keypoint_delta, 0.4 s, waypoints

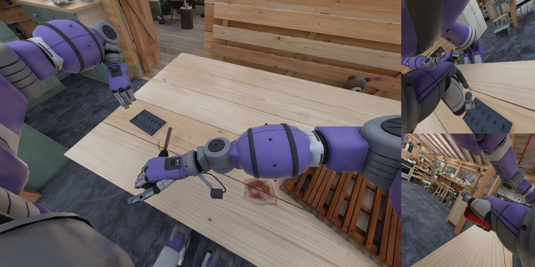R -144 398 94, -56 81 -18, -82 -57 -3, 0, tips 66 95 79, 22 49 86, 5 44 80, -12 41 73. L -274 355 381, 6 99 -14, -40 15 90, 4, tips 18 -33 106, 18 -61 108, 6 -43 74, -10 -40 66. Base. Head 25 55. Camera 492, 0 82 58, 100 0 0

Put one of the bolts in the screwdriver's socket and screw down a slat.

R501500503501500499501500499t497501500i500498494m500501493r500500495 L501501502502499496498501504t500500500i500500500m500500500r500500500 B525500498
